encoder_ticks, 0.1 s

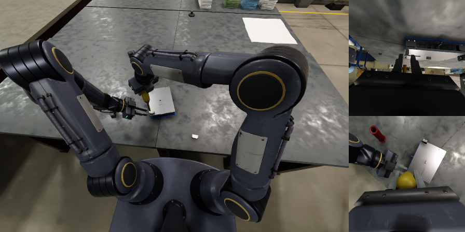R joints -49 42 3 82 -21 50 15, 426 194 241, 27 29 -92, 73 -68 0, 34. L joints 9 33 -26 115 58 57 29, 414 217 73, 22 -73 -64, 96 29 0, 20. Torso joints 454. Base. Camera 40 9 692, 51 5 -86, 11 -99 0
1487,2527,2085,2979,1808,2615,2215,34,2152,2426,1748,3353,2706,2693,2379,20,454,0,0,2048

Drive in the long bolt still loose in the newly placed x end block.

1485,2533,2082,2986,1805,2603,2220,0,2152,2426,1748,3353,2706,2692,2379,20,454,0,0,2048
